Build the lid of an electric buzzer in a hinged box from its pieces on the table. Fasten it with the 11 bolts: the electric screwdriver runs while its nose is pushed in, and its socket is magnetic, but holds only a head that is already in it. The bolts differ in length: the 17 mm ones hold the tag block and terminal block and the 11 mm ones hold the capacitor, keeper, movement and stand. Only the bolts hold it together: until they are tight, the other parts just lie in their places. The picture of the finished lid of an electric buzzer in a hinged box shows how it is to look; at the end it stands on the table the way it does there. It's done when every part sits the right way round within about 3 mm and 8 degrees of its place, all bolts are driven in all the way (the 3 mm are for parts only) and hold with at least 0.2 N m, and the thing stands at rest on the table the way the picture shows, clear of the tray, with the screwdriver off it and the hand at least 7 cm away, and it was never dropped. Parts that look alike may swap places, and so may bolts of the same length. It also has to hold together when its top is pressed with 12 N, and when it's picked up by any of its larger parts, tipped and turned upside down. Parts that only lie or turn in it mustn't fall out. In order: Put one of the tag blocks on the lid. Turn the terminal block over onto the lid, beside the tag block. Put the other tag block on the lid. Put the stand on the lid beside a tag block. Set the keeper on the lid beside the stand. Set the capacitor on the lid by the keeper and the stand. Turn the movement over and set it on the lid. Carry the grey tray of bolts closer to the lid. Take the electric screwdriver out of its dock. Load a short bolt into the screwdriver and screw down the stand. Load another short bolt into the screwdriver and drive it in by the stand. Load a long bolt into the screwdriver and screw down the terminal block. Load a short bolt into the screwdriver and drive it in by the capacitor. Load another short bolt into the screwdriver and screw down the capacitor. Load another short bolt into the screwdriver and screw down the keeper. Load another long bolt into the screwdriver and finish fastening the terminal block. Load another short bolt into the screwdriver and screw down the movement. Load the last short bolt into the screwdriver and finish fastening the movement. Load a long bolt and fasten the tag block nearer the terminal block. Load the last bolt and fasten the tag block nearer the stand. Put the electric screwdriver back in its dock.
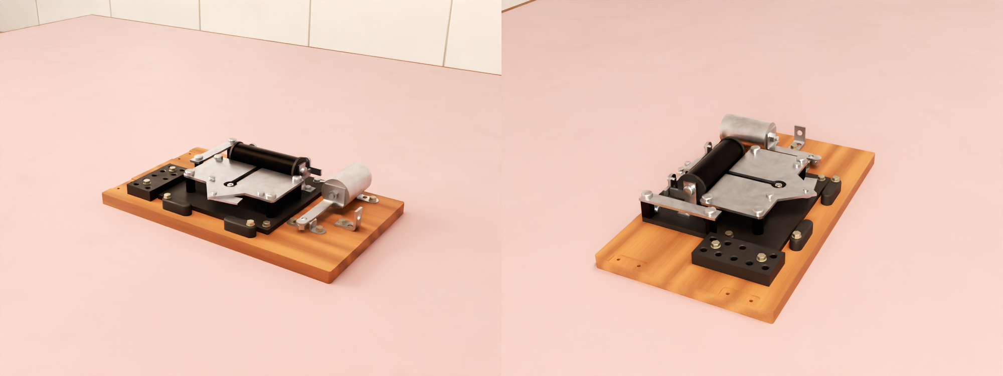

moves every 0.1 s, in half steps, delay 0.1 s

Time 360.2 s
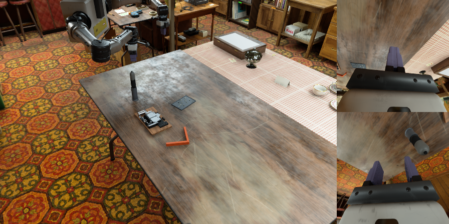C538 R434702656500600499507499400053e402652583 L481701760500600500571500570000e444649833

R497502425500440500500
R497504425500442500500
R499510433500450500500
R498526455500466500500
R498538482500484500500
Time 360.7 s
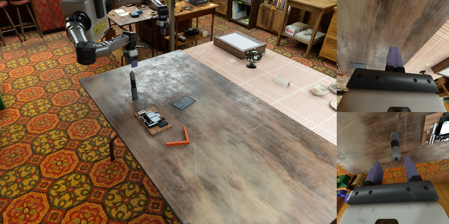C538 R433704637501600499553499415053e385650573 L481701760500600500571500570000e444649833

R499536496
R500524498
R502510500
hold
hold
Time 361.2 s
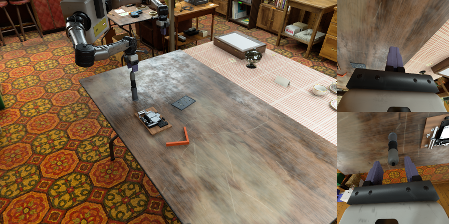C538 R433710636501600499556499417053e383652572 L481701760500600500571500570000e444649833

R500500500
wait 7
R500510500
R500526500
R500542500
R500548500
R500550500
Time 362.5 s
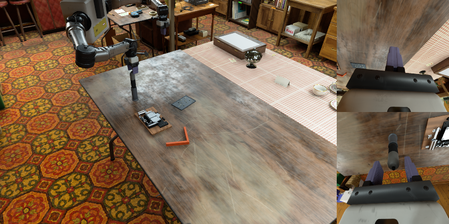C538 R433715636501600499556499417053e383655573 L481701760500600500571500570000e444649833

R500548500e505514505
R498540500
R500528500
R500520500
hold
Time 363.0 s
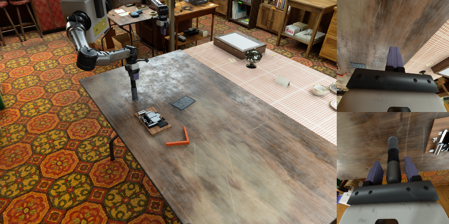C538 R433726636501600499556499417053e384659574 L481701760500600500571500570000e444649833

hold
hold
R500498500500498500460
R500500500500498500460
R500500500500500500460
hold
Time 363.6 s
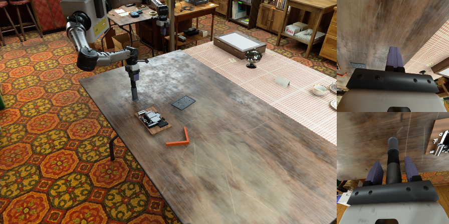C538 R433727636501600499557499418053e384659574 L481701760500600500571500570000e444649833

R500500500500500500460
R500500500500500500464
hold
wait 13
R500496500
R500476500
